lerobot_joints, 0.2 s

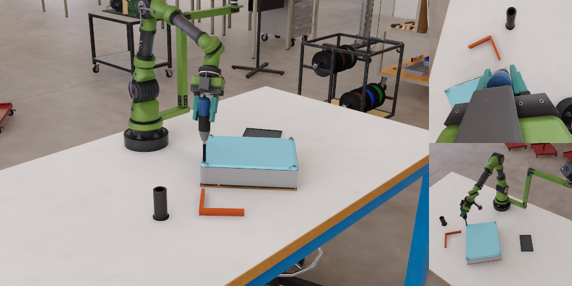R joints 5 6 6 106 -49 67 57, 410 -88 237, 24 -42 -88, -87 -50 0, 41. Camera 1523 -1155 803, -65 65 -39, 71 71 0
{"j1.pos": 5.3, "j2.pos": 6.2, "j3.pos": 6.0, "j4.pos": 106.3, "j5.pos": -48.8, "j6.pos": 66.6, "j7.pos": 57.2, "grip.pos": 44}

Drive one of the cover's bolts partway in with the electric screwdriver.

{"j1.pos": 5.4, "j2.pos": 6.3, "j3.pos": 5.9, "j4.pos": 107.1, "j5.pos": -48.4, "j6.pos": 65.5, "j7.pos": 57.8, "grip.pos": 1}
